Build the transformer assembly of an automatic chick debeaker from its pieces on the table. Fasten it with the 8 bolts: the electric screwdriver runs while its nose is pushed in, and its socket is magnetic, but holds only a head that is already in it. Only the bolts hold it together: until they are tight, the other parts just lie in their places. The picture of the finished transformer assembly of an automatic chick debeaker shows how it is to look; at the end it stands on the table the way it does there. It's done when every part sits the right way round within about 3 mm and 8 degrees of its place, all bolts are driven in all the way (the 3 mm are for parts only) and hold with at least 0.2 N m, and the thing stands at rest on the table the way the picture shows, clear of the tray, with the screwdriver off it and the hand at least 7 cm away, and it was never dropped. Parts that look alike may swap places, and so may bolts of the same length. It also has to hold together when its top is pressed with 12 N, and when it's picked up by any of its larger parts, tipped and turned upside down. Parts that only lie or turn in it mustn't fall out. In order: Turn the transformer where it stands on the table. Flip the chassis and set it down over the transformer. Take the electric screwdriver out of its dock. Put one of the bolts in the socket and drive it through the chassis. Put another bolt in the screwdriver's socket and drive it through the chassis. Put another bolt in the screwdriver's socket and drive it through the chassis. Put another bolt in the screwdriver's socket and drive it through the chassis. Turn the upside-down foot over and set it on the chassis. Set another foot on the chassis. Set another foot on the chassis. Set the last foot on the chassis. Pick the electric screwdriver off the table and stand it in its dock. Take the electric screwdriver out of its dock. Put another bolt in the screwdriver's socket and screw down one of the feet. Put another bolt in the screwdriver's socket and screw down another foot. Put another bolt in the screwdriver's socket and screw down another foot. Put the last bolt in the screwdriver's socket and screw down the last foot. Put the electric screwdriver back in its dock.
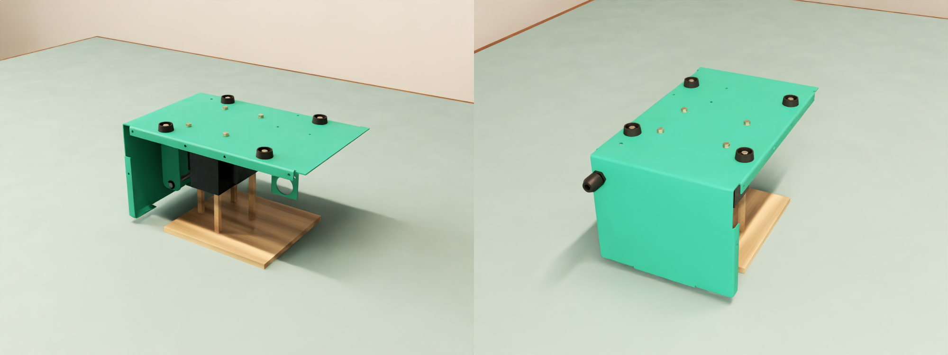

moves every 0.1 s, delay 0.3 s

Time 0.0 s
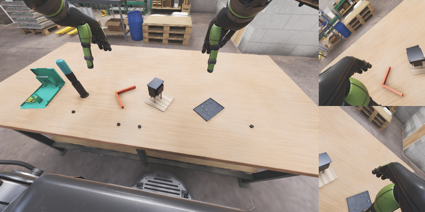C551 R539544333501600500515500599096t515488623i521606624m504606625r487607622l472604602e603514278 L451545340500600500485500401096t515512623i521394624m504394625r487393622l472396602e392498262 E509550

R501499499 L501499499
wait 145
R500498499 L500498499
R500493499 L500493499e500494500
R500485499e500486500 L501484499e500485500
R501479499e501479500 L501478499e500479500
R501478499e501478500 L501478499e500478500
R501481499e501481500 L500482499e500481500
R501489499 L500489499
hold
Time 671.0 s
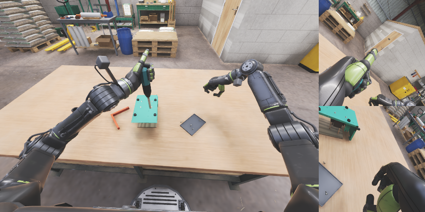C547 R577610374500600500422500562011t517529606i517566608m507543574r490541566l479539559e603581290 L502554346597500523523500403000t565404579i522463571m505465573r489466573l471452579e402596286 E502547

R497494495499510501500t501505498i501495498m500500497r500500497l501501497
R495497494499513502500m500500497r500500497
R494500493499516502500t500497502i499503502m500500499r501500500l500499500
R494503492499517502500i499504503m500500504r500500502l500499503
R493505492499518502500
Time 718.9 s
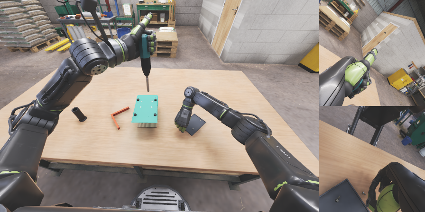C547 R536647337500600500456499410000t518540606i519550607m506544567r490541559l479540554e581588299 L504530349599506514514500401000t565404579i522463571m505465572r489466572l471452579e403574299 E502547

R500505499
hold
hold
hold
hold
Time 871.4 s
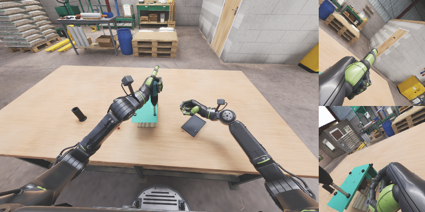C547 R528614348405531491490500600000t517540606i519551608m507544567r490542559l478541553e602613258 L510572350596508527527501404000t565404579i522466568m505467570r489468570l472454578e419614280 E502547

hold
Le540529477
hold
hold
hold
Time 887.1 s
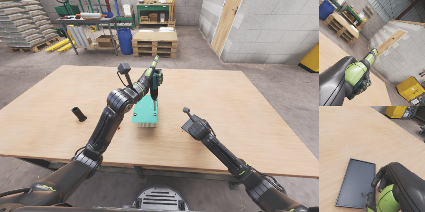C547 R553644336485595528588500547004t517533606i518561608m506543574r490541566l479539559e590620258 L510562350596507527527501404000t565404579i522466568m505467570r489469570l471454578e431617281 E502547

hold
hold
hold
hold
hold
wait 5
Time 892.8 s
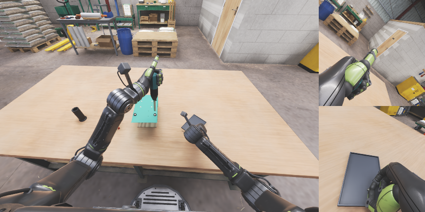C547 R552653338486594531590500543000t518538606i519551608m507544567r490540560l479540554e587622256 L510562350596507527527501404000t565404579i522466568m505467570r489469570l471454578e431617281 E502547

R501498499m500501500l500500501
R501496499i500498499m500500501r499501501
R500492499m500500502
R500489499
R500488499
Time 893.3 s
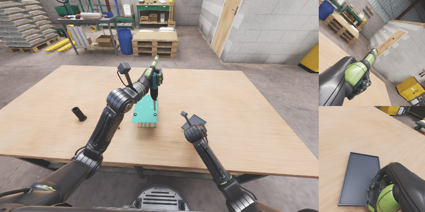C547 R552653338486594530590500543000t518539606i520551608m507544565r490541558l478541553e573629248 L510562350596507527527501404000t565404579i522466568m505467570r489469570l471454578e431617282 E502547

R500488499m500500501
R500489499
R500491499r500500501
hold
R499497499
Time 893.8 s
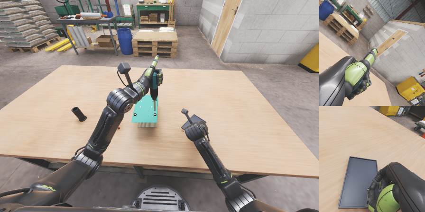C547 R552648338486594531590500543000t518539606i519551608m507544567r490542559l478541554e573629249 L510562350596507527527501404000t565404579i522466568m505467570r489469570l471454578e431617282 E502547

hold
hold
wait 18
R500498500500499500500
R499496500501497501500
R498493500502493501500
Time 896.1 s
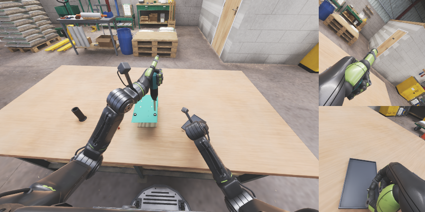C547 R552646338486594531590500543000t518539606i519551608m507544567r490542560l478541554e572629250 L510562350596507527527501404000t565404579i522466568m505467570r489469570l471454578e431617282 E502547

R496491500502490501500
R495488501502487501500
R495487502502484502500
R494486502503482503500e521493500
R494485502503482503500
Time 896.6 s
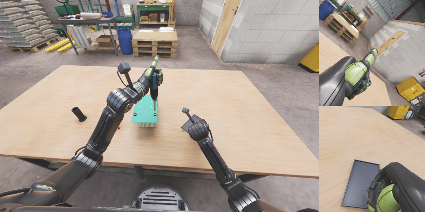C547 R551643338481593531585500553000t518539606i519551608m507544567r490542560l478541554e575629249 L510562350596507527527501404000t565404579i522466568m505467570r489469570l471454578e431617282 E502547

R494484502504483504500
R493485502504484506500
R493485501505484507500
R493485502505484508500
R493485502505484508500
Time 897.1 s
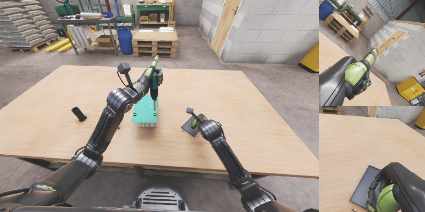C547 R547635340466590527563501577000t518539606i519551608m507544567r490542560l478541554e585625249 L510562350596507527527501404000t565404579i522466568m505467570r489469570l471454578e431617282 E502547

R493486502505485509500
R493486502505486511500
R493487503504487512500
R493487502504488513500
R493487502504488513500
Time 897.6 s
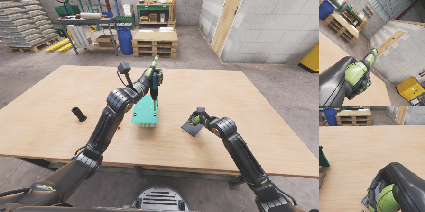C547 R542628341445581522538501593000t518539606i519551608m507544567r490542560l478541554e594621247 L510562350596507527527501404000t565404579i522466568m505467570r489469570l471454578e431617282 E502547

R492487502503489514500
R492488503503490515500i500497498
R492489502503491515500
R493490502502492516500
R493491502501492517500
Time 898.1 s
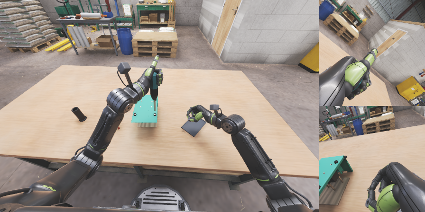C547 R537621343423563512516501599000t518539606i519551608m507544567r490542560l478541554e600617247 L510562350596507527527501404000t565404579i522466568m505467570r489469570l471454578e431617282 E502547

R492491502501493517500
R492491502501494517500 L501495498
R493492501501495517500 L503490498
R494493500501496517500 L508483499e503488516
R494494500500497518500 L514476499e503480524
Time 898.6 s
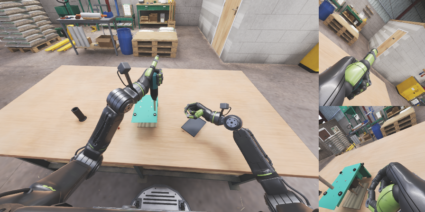C547 R533615344407536501501501600000t518539606i519551608m507544567r490542560l478541554e599618249 L510562350596507527527501404000t565404579i522466568m505467570r489469570l471454578e431617282 E502547

R494496500500498518500 L518468499e504471532
R495496500500499518500 L521462498e503461538
R495496501500499519500 L524459498500501501500e500452540
R494496500500498518500 L526461497499502501500e503451535
R494496500500498518500 L529465496499505501500e504452529
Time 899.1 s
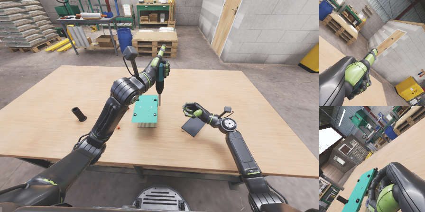C547 R530612345400504495495499600000t518539606i519551608m507544567r490542560l478541554e589623249 L518550350596507527527501404000t565404579i522466568m505467570r489469570l471454578e434609291 E502547

R494496500500499518500 L533470494500509501500e501451524
R495496500500499517500e481505503 L533476494500510501500e499454519
R495496499500499514500e490502504 L529482494500511501500e504467512
R496496500500499511500 L523488494500510501500e507482506
R497497500500499507500 L516492495500507500500
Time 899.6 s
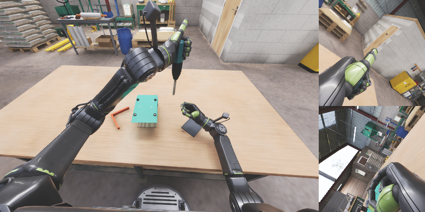C547 R528608345405469493493497600000t518539606i519551608m507544567r490542560l478541554e575629249 L534532348598507518518501402000t565404579i522466568m505467570r489469570l471454578e436583308 E502547

R498498499501500504500 L508495497500504500500
hold
R498499499500500500500 L499498498500500501500
L499498498
hold
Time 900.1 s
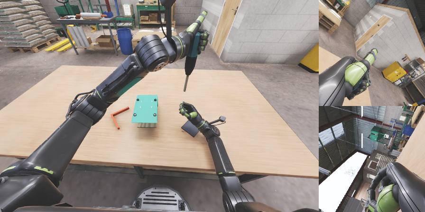C547 R526607345411455492493496600000t518539606i519551608m507544567r490542560l478541554e569629250 L544528346600507505505500400000t565404579i522466568m505467570r489469570l471454578e439574312 E502547

hold
hold
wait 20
R500499499500499500500 L499500498500501501500
R500499499500497500500 L499504498500502501500
R499499499500494499500 L499509498500504501500
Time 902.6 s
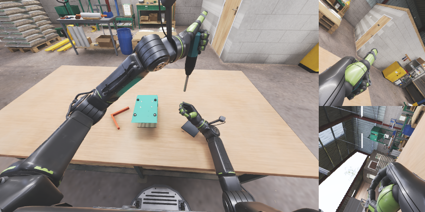C547 R526607346411455492493496600000t518539606i519551608m507544567r490542560l478541554e569630250 L544528346600507505505500400000t565404579i522466568m505467570r489469570l471454578e439574312 E502547

R498499499499492499500 L499514497500505501500e490508497
R499499500499491500500 L499519496501506500500
R500499500499489500500 L499523495501508500500e486512495
R499498499499489499500 L499524495500509501500
R499499499500491499500 L499523495500508501500
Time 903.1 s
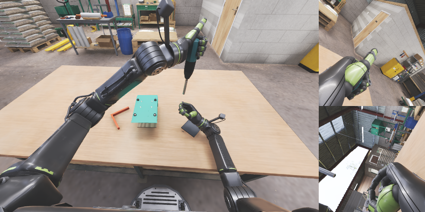C547 R526607345412456483483497599000t518539606i519551608m507544567r490542560l478541554e571628253 L544533345600507499499500400000t565404579i522466568m505467570r489469570l471454578e437576311 E502547

R499499499500493499500 L499520496501507501500
R499499499500495499500 L499518497500506501500e489503496
L498513498500504501500
L499509497r500498494
R500499499500500500500 L499506498
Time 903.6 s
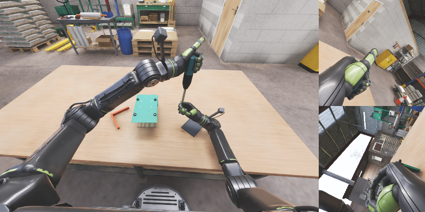C547 R526607345415456469467498594000t518539606i519551608m507544567r490542560l478541554e574625261 L544546343599507485485501401000t565404579i522466568m505467570r489469570l471454578e431582308 E502547

L499502498
Ll500501498
hold
hold
hold
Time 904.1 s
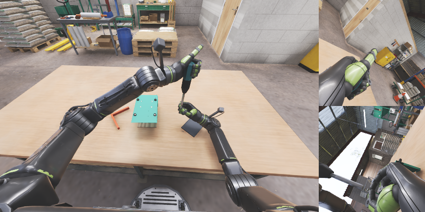C547 R527607345416456468466498594000t518539606i519551608m507544567r490542560l478541554e575624262 L544551342598507482482501402000t565404579i522466568m505468570r489469570l471454578e429585306 E502547

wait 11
Ri501497498 L500499499
L500501499
L500502499
R499498498
hold
hold
hold
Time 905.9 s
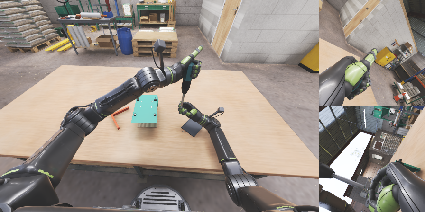C547 R527607345416456468466498594000t518539606i520551608m507544567r490542560l478541554e575624262 L544552343598507482482501402000t565404579i522466568m505468570r489469570l471454578e429585306 E502547

hold
hold
hold
Rt501502499
hold
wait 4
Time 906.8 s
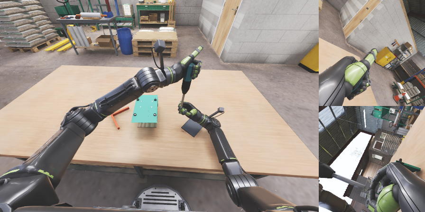C547 R526607345416456468466498594000t518539606i520551608m507544567r490542560l478541554e575624262 L544552343598507482482501402000t565404579i522466568m505468570r489469570l471454578e429585306 E502547

hold
L500498498
L499497497
L499497497
Le498496501
hold
L499498498
hold
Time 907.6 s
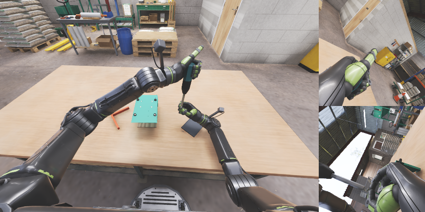C547 R526607345416456468466498594000t518539606i520551608m507544567r490542560l478541554e575624262 L544552342598507482482501402000t565404579i522466568m505468570r489469570l471454578e429585306 E502547

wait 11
L499499499
L499500499
L498502499
L498502499
L499502498
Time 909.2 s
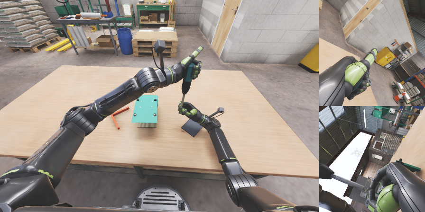C547 R526607345416456468466498594000t518539606i520551608m507544567r490542560l478541554e575624262 L544552342598507482482501402000t565404579i522466568m505468570r489469570l471454578e429585306 E502547

L500501498
L500500498
hold
L500499499i500497494
hold
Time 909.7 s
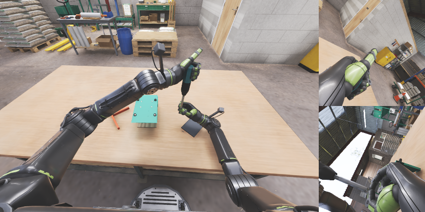C547 R526607345416456468466498594000t518539606i520551608m507544567r490542560l478541554e575624262 L544554342598507482482501402000t565404579i522466568m505468570r489469570l471454578e429586305 E502547

R499498500501500498500 L500499499
R500498500503500494500 L500499499
R501498499504500490500 L500500499
R501498499504500489500
R501498499504500489500e516494504 L499500498
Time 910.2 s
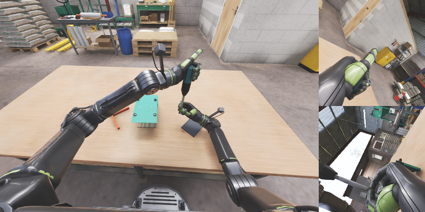C547 R526607345415457468466498594000t518539606i520551608m507544567r490542560l478541554e575624262 L545554342598507482482501402000t565404579i522466568m505468570r489469570l471454578e429586305 E502547

R500498499504500490500
R500498499503500493500
hold
R499498499 L499498499
L499497499
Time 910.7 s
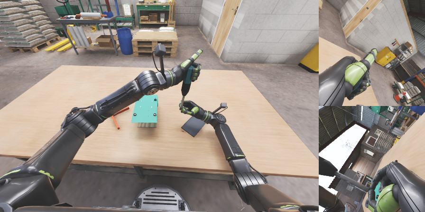C547 R527608345409477466465498594000t518538606i520551607m507544567r490542560l478541554e582621263 L545554342598507482482501402000t565404579i522466568m505468570r489469570l471454578e429587305 E502547

Ri500498499 L499494499
L499492498
L499490498
L499489498
Rt500503499i500498499 L498488499
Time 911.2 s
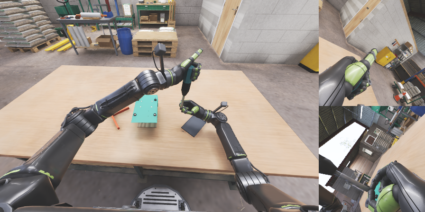C547 R527607345409479465465498594000t518538606i520551607m507544567r490542560l478541554e583621263 L545554342598507482482501402000t565404579i522466568m505468570r489469570l471454578e429586306 E502547

Rt499502499 L498489499e498490504
L499492499
R499499499
Rt500502499 L499497498
hold
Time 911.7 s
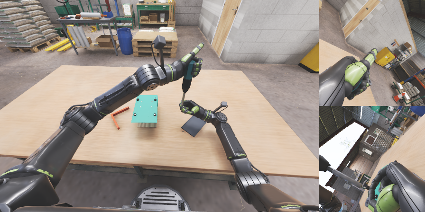C547 R527608345408479465465498594000t518539606i519550607m507544567r490542560l478541554e583621263 L544549342598507482482501402000t565404579i522466567m505468570r489469570l471454578e429583307 E502547

hold
hold
hold
hold
hold
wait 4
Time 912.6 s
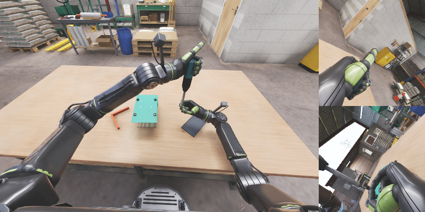C547 R527608345408479465465498594000t518539606i519550607m507544567r490542560l478541554e583621263 L544548342598507482482501402000t565404579i522466567m505468570r489469570l471454578e429583307 E502547

hold
hold
hold
hold
hold
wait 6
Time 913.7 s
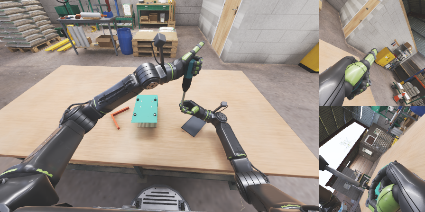C547 R527608345408479465465498594000t518539606i519550607m507544567r490542560l478541554e583621263 L544548342598507482482501402000t565404579i522466567m505468570r489469570l471454578e429583307 E502547

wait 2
L499495499
L497492499
L493489499501499501500
L485488500501497501500
L475489501500495501500
L466492502500493501500
L458494503501491501500e470502489
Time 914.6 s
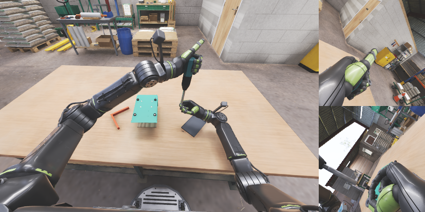C547 R527608345408479465465498594000t518539606i519550607m507544567r490542560l478541554e583621263 L543546342598507483483501402000t565404579i522466567m505468570r489469570l471454578e428581308 E502547

L453496503501490501500e465502485
L451497503500490500500m500496492
L453497503500490500500e466500482
L459497503500491501500
L468497503500493501500
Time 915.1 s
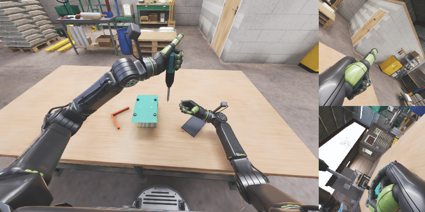C547 R527608345408479466465498594000t518539606i519550607m507544567r490542560l478541554e583621263 L525543345600508497497502400000t565404579i522466567m505468570r489469570l471454578e415582303 E502547

L478497501500495501500
L487499500
L495499499501499501500
hold
L500498499500500501500
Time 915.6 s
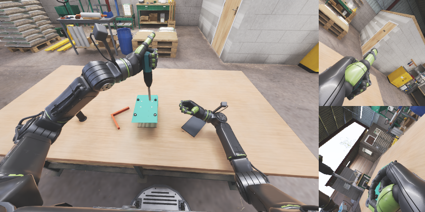C547 R527608345408479465465498594000t518539606i519550607m507544567r490542560l478541554e583621264 L505542347599507513513501401000t565404579i522466567m505468570r489469570l471454578e402583294 E502547

L500498499
hold
hold
hold
hold
